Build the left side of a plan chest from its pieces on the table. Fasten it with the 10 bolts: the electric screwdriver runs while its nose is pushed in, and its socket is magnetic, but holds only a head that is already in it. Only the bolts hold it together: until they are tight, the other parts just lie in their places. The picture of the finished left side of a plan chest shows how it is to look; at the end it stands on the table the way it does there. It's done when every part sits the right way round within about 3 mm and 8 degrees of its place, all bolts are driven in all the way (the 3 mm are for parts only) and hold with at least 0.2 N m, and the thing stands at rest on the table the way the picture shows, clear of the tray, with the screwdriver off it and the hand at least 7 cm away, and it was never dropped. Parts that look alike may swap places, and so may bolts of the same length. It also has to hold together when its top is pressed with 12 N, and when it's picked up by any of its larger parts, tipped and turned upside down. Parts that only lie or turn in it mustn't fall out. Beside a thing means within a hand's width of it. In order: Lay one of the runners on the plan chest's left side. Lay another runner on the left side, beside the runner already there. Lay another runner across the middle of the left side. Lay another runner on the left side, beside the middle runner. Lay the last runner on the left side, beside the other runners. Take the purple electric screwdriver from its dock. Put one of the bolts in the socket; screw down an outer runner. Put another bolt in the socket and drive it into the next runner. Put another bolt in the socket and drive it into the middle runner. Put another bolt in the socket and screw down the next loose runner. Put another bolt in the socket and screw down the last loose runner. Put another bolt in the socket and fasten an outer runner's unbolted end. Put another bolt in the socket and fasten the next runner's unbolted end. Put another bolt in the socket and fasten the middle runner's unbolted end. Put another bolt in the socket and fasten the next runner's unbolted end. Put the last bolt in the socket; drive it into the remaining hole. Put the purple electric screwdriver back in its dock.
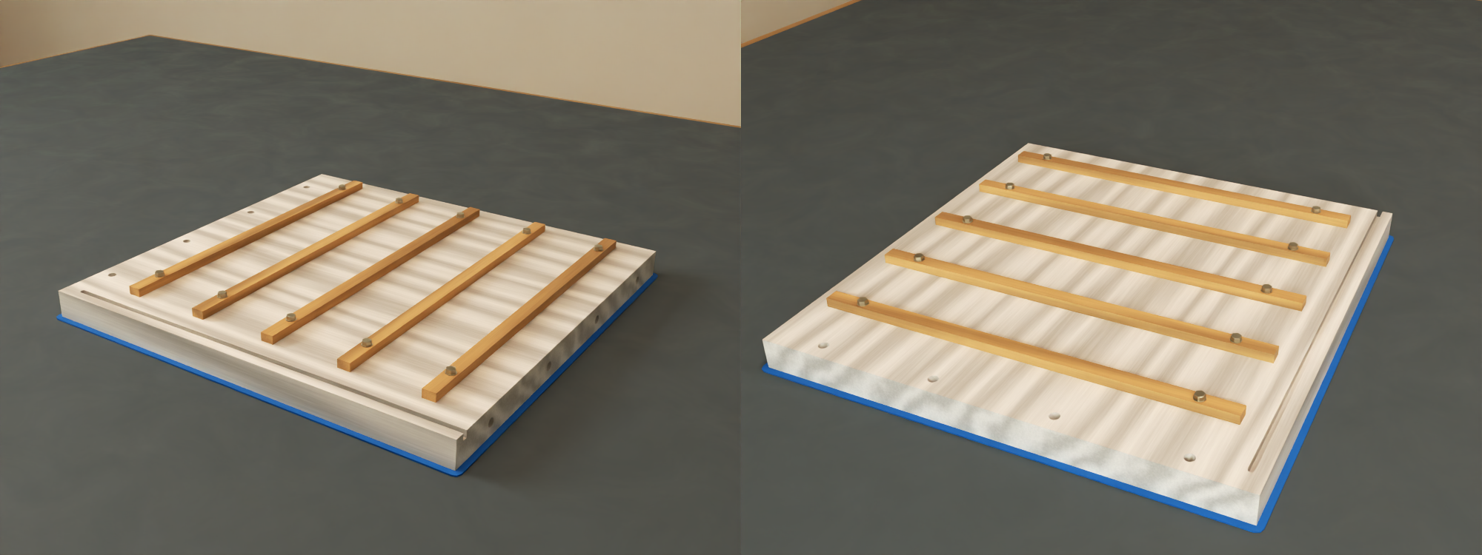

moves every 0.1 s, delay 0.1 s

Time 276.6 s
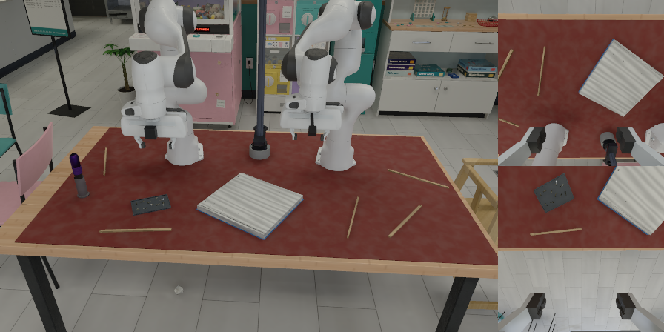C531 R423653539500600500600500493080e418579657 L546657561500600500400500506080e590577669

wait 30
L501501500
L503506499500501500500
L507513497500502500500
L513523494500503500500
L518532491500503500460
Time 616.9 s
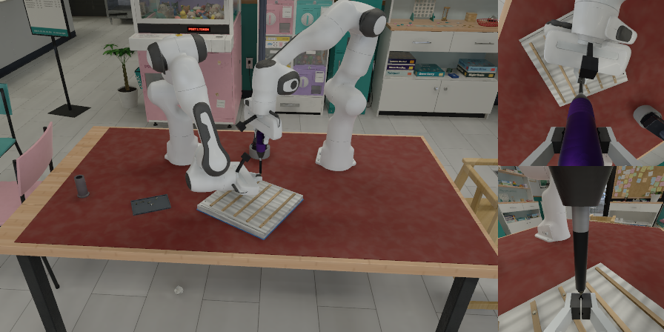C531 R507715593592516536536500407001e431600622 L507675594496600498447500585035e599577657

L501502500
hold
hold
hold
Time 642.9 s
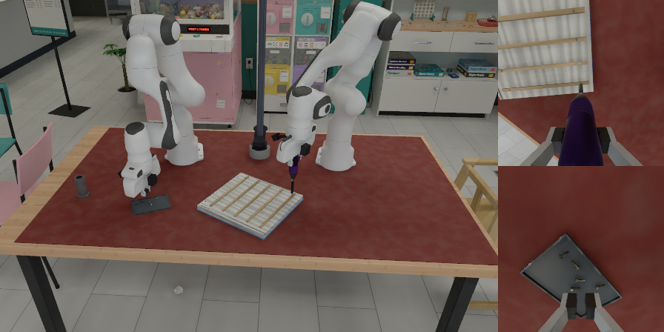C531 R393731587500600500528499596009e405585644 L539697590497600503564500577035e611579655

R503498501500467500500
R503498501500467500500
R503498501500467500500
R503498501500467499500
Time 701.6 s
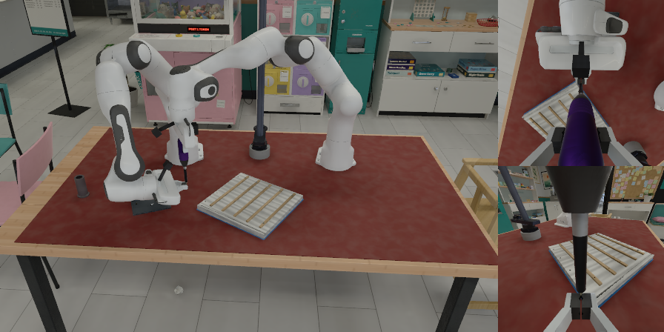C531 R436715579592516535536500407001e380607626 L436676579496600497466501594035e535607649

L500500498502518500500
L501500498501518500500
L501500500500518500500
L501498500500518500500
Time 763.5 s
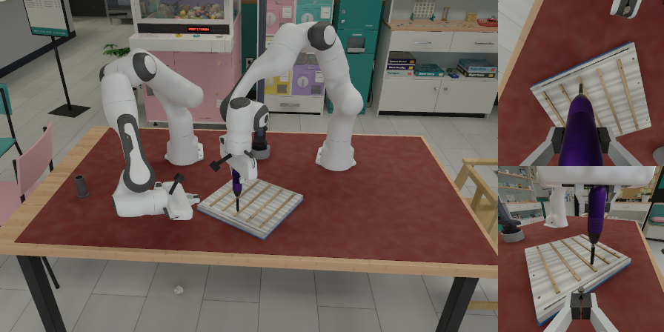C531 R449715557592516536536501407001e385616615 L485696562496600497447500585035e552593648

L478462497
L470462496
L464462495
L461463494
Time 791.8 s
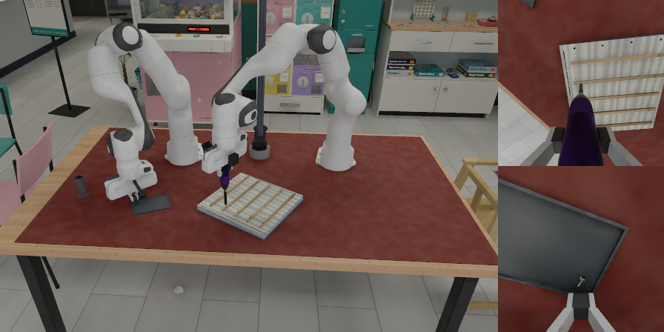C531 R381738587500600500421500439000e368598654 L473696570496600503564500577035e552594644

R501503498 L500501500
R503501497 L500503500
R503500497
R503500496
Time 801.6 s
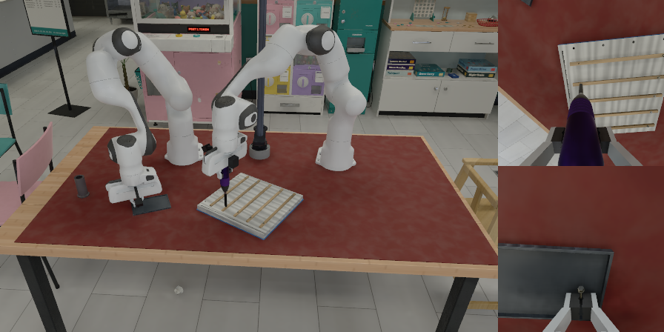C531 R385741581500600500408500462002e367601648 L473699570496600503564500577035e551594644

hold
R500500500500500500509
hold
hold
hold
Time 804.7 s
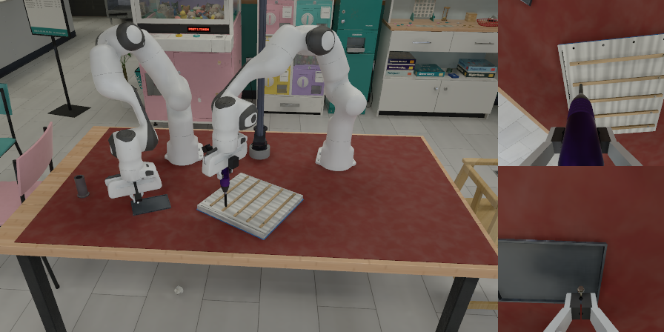C531 R385734581501600500406501465001e371597651 L473699570496600503564500577035e551595644

R510485498503521494500 L501506500
R513491497505527493500
R515495496506530493500 L501505500
R516496496507532493500
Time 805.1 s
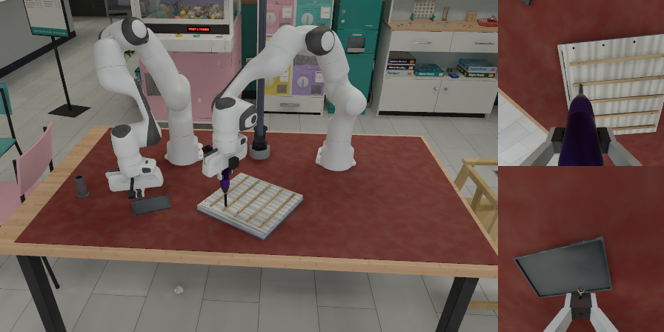C531 R390729580511599504401511499001e374593655 L473700570496600504564500577035e551595644

R517496496508532493500
R516496496510531493500 L501505500
R516496496511531493500
R517496496512531494500
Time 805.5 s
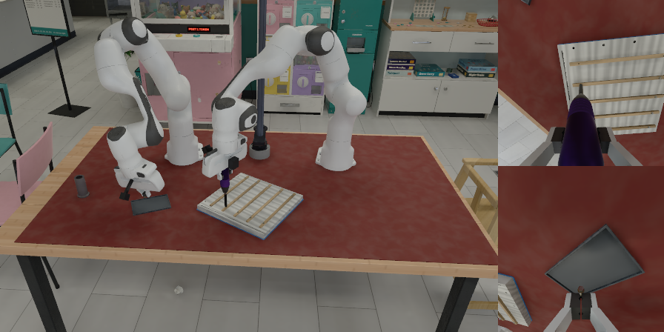C531 R397727578524597509414517548001e373594654 L473700570496600503564500577035e551595644

R517497496513531495500 L501506500
R516497497514530495500
R516497498515529495500
R517497498516529495500
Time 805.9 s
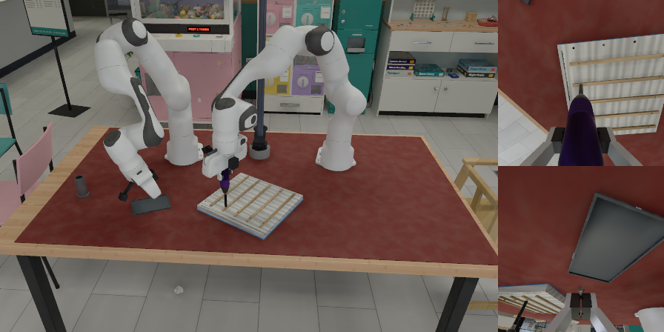C531 R404726577537592514447508584001e373595652 L473700570496600503564500577035e551595643

R516497498518529496500
R515497499519528496500
R516497498519527497500
R517497498520527498500 L500505501
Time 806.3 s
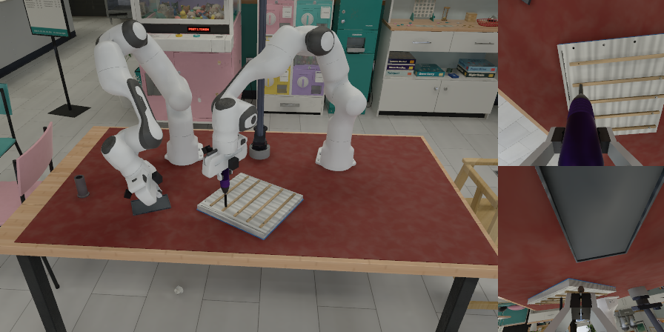C531 R411724576550585520488485598001e374596648 L473700570496600503564500577035e551595643

R517497498521527498500
R516496498522526498500 L501505500
R516496499523525498500 L501505500
R516496499523524499500
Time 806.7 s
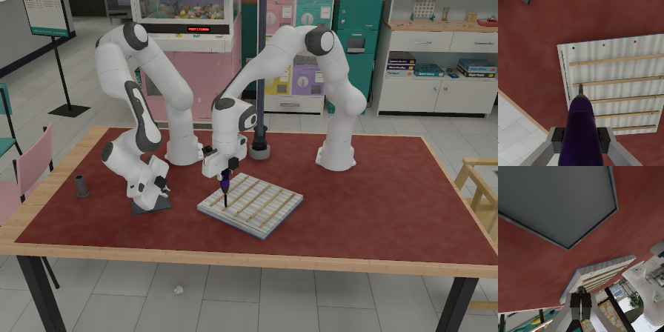C531 R418723576561576524525454585001e375597644 L473700570496600503564500577035e550595644

R516496499524523499500 L501505501
R517496499525522499500 L501506500
R517496499526521499500
R516497500527521500500
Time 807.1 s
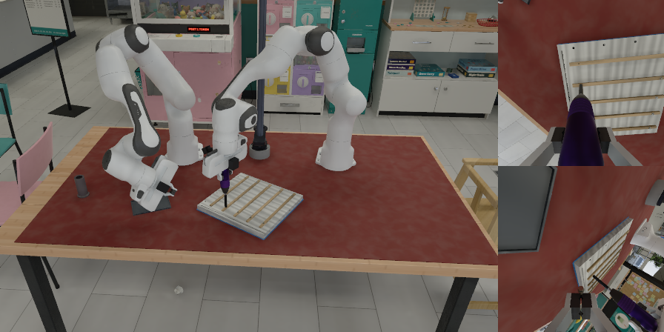C531 R425721575571565527548427549001e376598640 L473701570496600503564500577035e550595643

R516497500528520500500e499506491
R516496499529519500500
R516496500529517501500
R516496500529516501500
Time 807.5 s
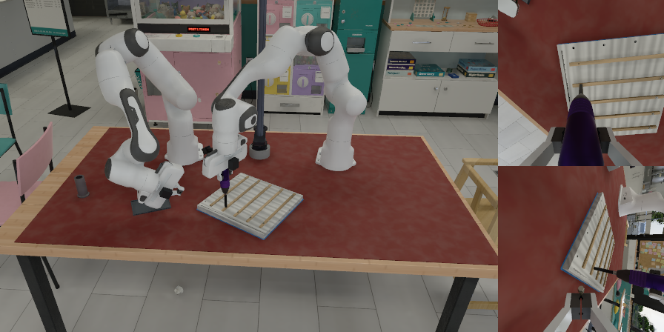C531 R432720575579553531556417498001e377601636 L473701570496600503564500577035e550595643

R516496501530516501500
R516497502531515501500
R516497502531513502500 L501506500
R515497501532512502500
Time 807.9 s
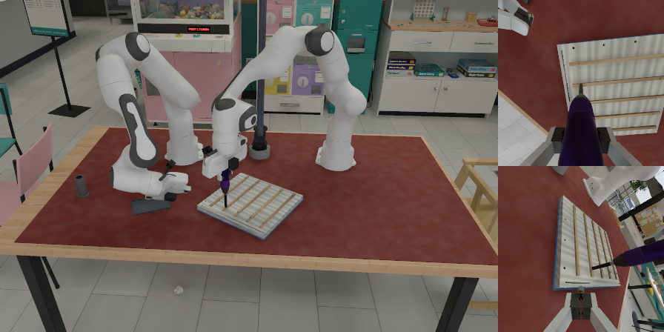C531 R439718576585540533552431449001e378603632 L473701570496600503564500577035e550595643

R515496501532511502500e499509491
R516497502532510502500
R516497502531508502500
R515497502530507502500
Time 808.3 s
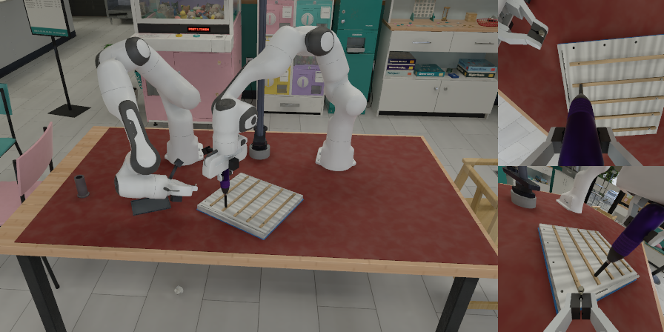C531 R446716576590526535543467416001e379606628 L473701570496600503563500577035e550595643

R512497502525505501500 L500505501500501500500
R508498501518503501500
R505499501511502501500
hold
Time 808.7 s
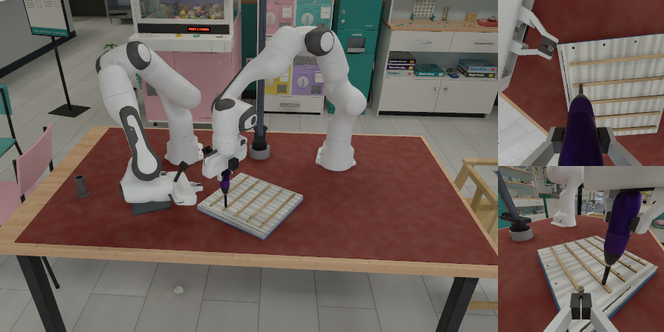C531 R450715577592516537537498407001e380609624 L473701570497600503564500577035e550595643

hold
hold
R500500500
hold
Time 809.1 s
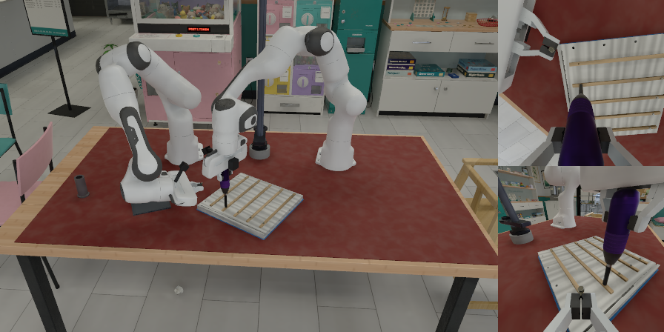C531 R451715577592516536537500407001e380609624 L473701570497600503564500577035e550595643

hold
R500500500501501500500
hold
hold
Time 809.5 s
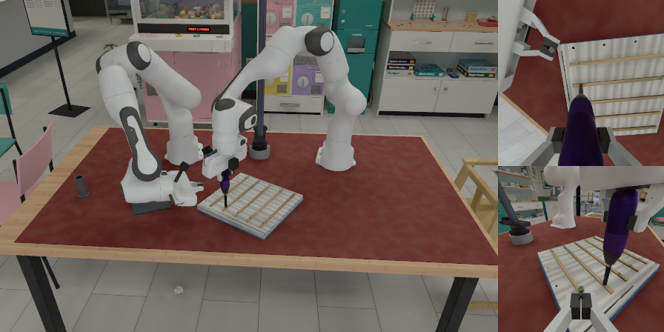C531 R451715577592516536536501407001e380609624 L473701570497600503564500577035e550595643

hold
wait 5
L501501500
L501496500
L500487500
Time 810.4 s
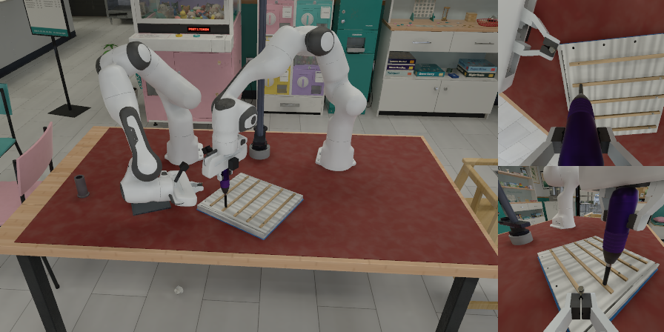C531 R451715577592516536536501407001e380609624 L473700570496600503564500577035e550595643

L497478501
L493464502
L489459503
L484454503e505495507
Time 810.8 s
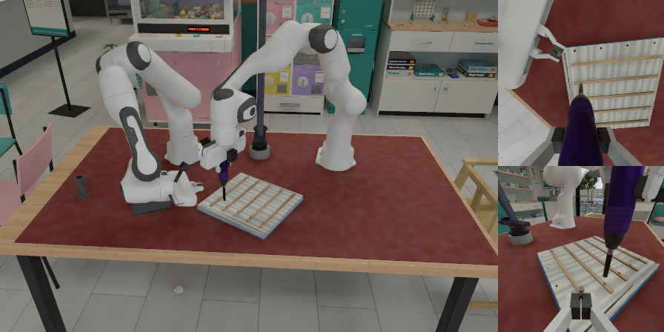C531 R451715577592516536536501407001e380609624 L472690571496600503564500577035e553593644

L479454504
L473458507
L469467508
L469481509
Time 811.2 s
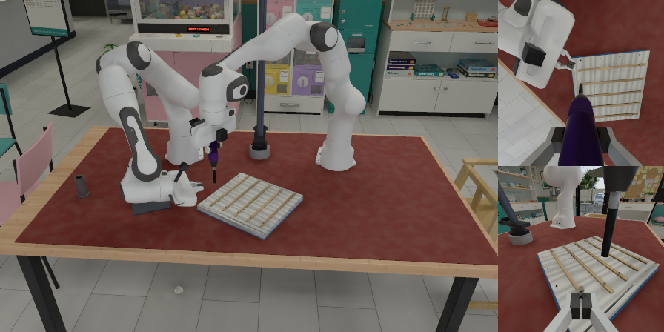C531 R451715577592516536536501407001e380609624 L462672573496600504564500577035e554592646

L473493508
L481504506
L487508504
L495508502
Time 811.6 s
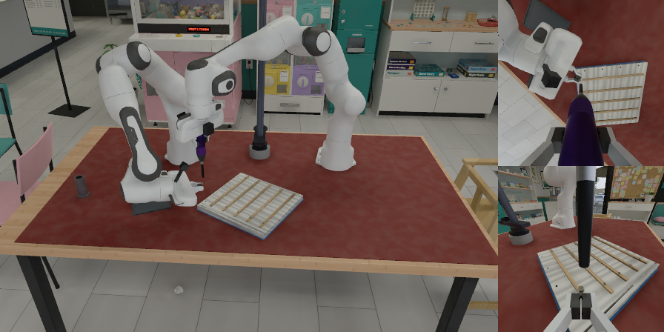C531 R451715577592516536536501407001e380609624 L452670576497600504564499577035e548596646

L499505501
hold
L500500500
hold
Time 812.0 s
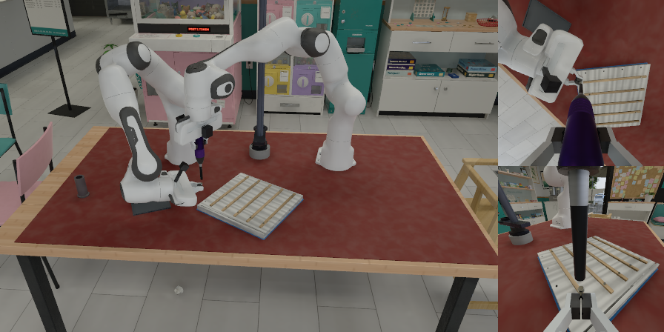C531 R451715577592516536536501407001e380609624 L451672577496600504564500577035e547597645

L500499500
hold
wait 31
L500501500
L500505499
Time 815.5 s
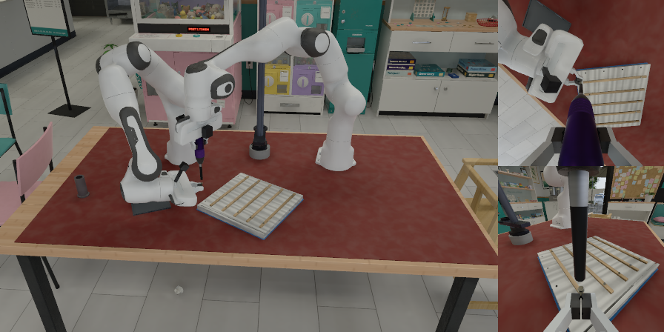C531 R451715577592516536536501407001e380609624 L451672577496600504564500577035e547597645

L500508499
L500506499
R500499500 L500503500
L500503500
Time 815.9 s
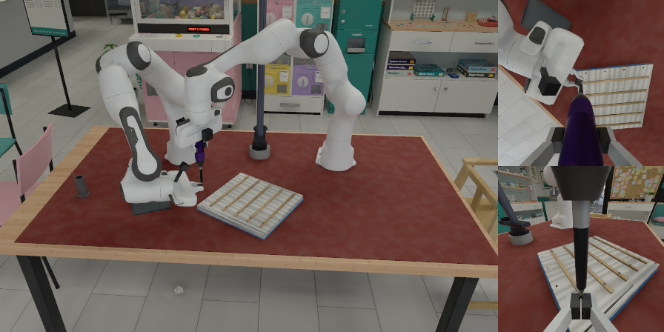C531 R451715577592516536536501407001e380609624 L451675576496600503564500577035e547597645

L500503500
L500502500
L501502500
hold
